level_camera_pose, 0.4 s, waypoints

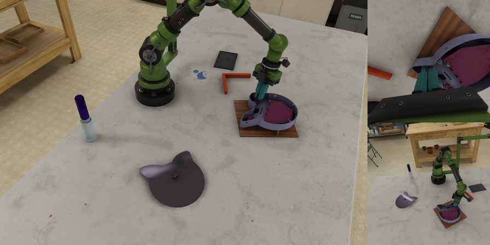R 315 751 920, -14 98 -13, 67 -1 -75, 6. Camera 811, 1 70 71, 100 -1 0
R579688480486598487567499425006

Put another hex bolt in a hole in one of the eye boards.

R579689480486598487567499425003
